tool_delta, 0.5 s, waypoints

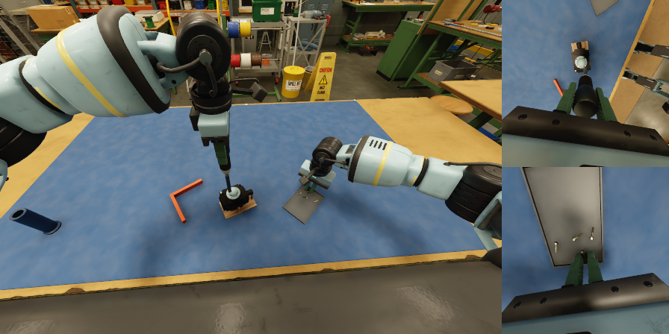R 232 567 363, 0 100 0, -81 0 59, 10. L -66 279 278, 0 100 0, 8 0 -100, 35. Base. Head -4 50. Camera 1342, 0 77 64, 100 0 0

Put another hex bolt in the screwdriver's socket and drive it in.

R501500501500500500490 L500500499500500500465 B500500500
